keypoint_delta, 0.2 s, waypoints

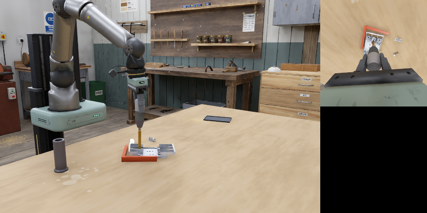R -79 239 1052, 6 100 2, -37 0 93, 36. Base. Camera 430, 0 22 98, 100 0 0

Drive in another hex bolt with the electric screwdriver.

R500503499487501534513501468 B500500500
